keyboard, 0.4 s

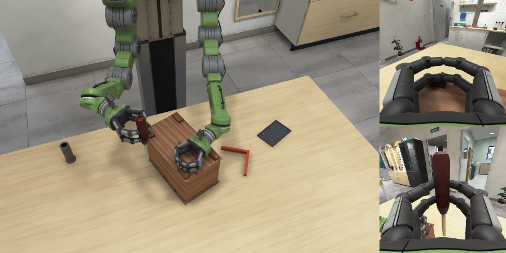R -148 791 651, 76 -7 -64, -64 3 -77, 23, tips 18 -20 145, 18 19 145, -18 19 145, -18 -20 145. L -33 1005 663, -64 10 -76, -76 -1 64, 0, tips 18 7 130, 18 -6 129, -18 -7 130, -18 7 130. Base. Camera 1988, 0 76 65, 100 0 0

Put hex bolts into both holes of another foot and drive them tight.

R> x15 middle 0 0 1 L> a1 f2
